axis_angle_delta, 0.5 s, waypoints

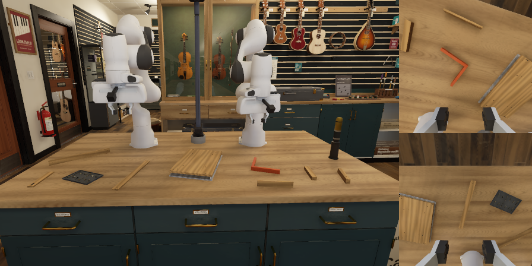R 587 -308 315, 0 0 -100, 0 -100 0, 44. L 488 262 251, -1 0 -100, 25 -97 0, 44. Camera 1476 -19 463, -97 2 -26, 2 100 -1

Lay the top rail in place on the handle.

right position: -1.4 -10.5 -7.0; rotation: -0.66 -0.36 -0.66 0.2
left position: 0.3 3.2 -8.5; rotation: 0.01 -0.03 1.00 14.3
